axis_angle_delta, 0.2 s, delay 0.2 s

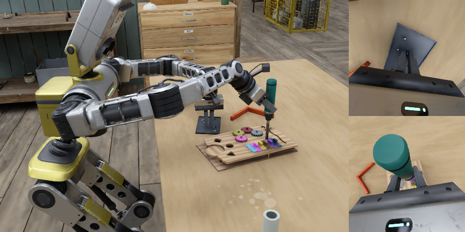R 658 15 167, 66 25 -71, 34 -94 -1, 33. L 452 179 15, 1 0 -100, -99 -11 -1, 8. Base. Camera 447 -1137 691, -9 90 -43, 100 8 -4

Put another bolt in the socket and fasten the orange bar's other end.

right position: -0.1 0.0 -0.1; rotation: 0.30 -0.95 -0.10 0.1; gripper: 0.1
left rotation: -0.11 -0.99 -0.05 0.1; gripper: 0.0
base: 0.0 0.0 0.0
